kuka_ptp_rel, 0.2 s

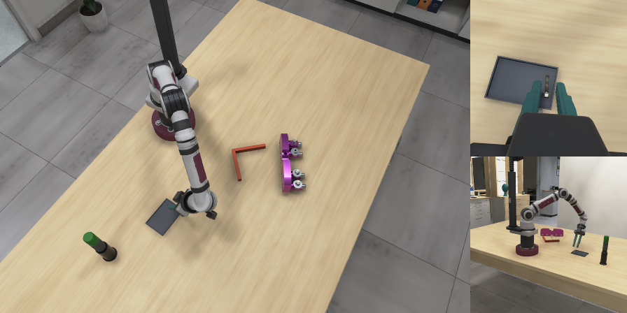R joints 39 55 84 -48 85 127, 219 -299 51, -59 -1 -81, -4 100 2, 20. Camera 628 -577 1158, -25 43 -87, 86 51 0

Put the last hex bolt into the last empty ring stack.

PTP_REL {A1 0.18, A2 0.83, A3 -0.43, A4 0.16, A5 -0.38, A6 1.22}
